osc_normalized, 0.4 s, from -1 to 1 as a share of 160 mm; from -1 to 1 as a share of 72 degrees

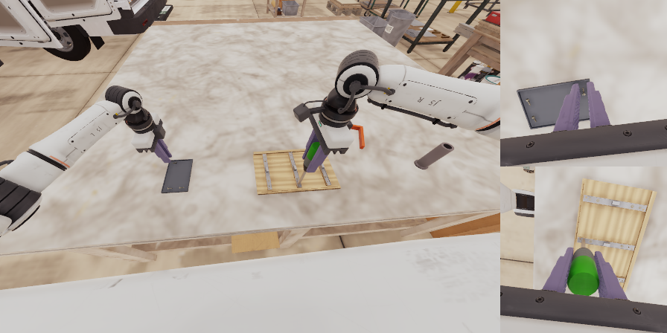R 415 -216 152, 1 2 -100, 100 -2 1, 37. L 570 272 43, 5 0 -100, 100 -4 5, 14. Base. Camera 141 -7 558, 56 -6 -82, -11 -99 0

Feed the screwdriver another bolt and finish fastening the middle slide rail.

[0.004, 0.000, -0.002, 0.000, 0.000, 0.000, 0.57, -0.016, -0.094, -0.126, -0.004, -0.053, 0.000, 0.78, 0.000, 0.000, 0.000]
